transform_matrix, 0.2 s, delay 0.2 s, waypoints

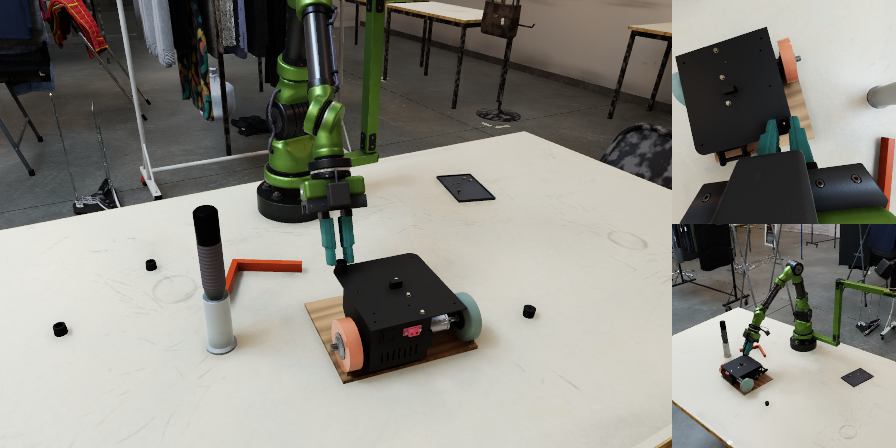R 397 -94 115, 47 -11 -88, -22 -97 0, 17. Camera 999 -427 557, -77 42 -49, 47 88 2
matrix: 0.853 -0.222 0.472 0.397 -0.195 -0.975 -0.107 -0.094 0.484 -0.001 -0.875 0.115; gripper: 0.017

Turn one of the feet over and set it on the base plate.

matrix: 0.853 -0.222 0.471 0.397 -0.195 -0.975 -0.107 -0.094 0.483 0.000 -0.875 0.113; gripper: 0.000
